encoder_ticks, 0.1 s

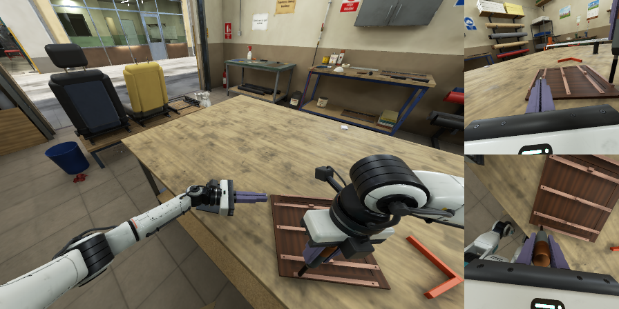R joints 85 45 -84 131 -92 94 71, 327 -151 926, 0 0 -100, 25 -97 0, 30. L joints 32 25 -50 70 -47 44 -100, 530 -30 844, 24 -96 -11, -97 -24 0, 2. Torso joints 361. Base. Camera 154 17 1342, 77 15 -62, 20 -98 0
3012,2565,1087,3537,1002,3115,2856,30,2411,2334,1479,2850,1513,2550,913,2,361,0,0,2048

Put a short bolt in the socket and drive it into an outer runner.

3004,2567,1081,3538,992,3108,2854,0,2411,2334,1478,2850,1513,2550,913,0,361,0,0,2048
